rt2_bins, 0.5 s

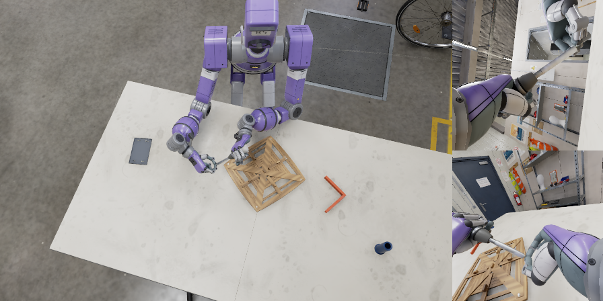R 558 -191 119, -14 81 -57, 99 17 0, 0, tips 18 41 106, 19 53 107, 7 45 65, -10 43 58. L 595 -63 204, 91 33 -25, -41 62 -66, 0, tips 35 -64 102, 20 -38 67, 5 -38 67, -10 -35 60. Base. Camera 1170 -88 1689, -40 -4 -92, -1 100 -3

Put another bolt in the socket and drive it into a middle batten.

0 128 129 128 128 128 128 255 128 128 128 128 128 128 128 128 128 128 128 128 128 128 128 128 128 128 255 128 128 128 128 128 128 128 128 128 128 128 128 128 128 128
